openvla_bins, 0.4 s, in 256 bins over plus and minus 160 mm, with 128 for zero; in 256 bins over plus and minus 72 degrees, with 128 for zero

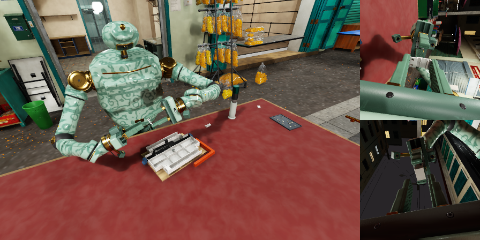R -168 24 682, 86 -49 16, -33 -29 90, 28. L -121 3 692, -86 48 -17, -38 -84 -40, 35. Base. Camera 598, -5 -83 -55

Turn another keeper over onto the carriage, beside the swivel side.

148 119 133 130 128 123 66 128 128 128 128 128 128 58 128 128 128
